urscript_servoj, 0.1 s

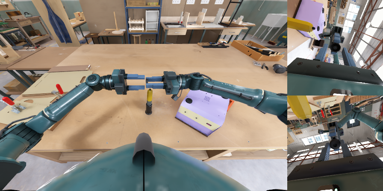R joints 70 50 -85 102 -6 39 79, 449 -21 291, -1 100 0, -100 -1 0, 34. L joints 42 39 -47 102 133 -47 19, 449 7 290, 0 -100 0, 0 0 100, 47. Torso joints 389. Base. Head 0 46. Camera 110 0 558, 69 0 -72, 0 -100 0
servoj([1.2239, 0.8662, -1.4750, 1.7735, -0.1090, 0.6746, 1.3827]) # right
rq_move(176) # right
servoj([0.7380, 0.6733, -0.8117, 1.7756, 2.3234, -0.8188, 0.3299]) # left
rq_move(146) # left
set_torso([0.389])
set_base([0.000, 0.000, 0.0000])
set_head([0.0011, 0.8034])

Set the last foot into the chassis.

servoj([1.2593, 0.9358, -1.4958, 1.7713, -0.1415, 0.7530, 1.4068]) # right
rq_move(187) # right
servoj([0.7584, 0.7199, -0.8109, 1.7808, 2.3165, -0.8506, 0.3578]) # left
set_base([0.000, 0.000, 0.0001])
set_head([0.0019, 0.8006])
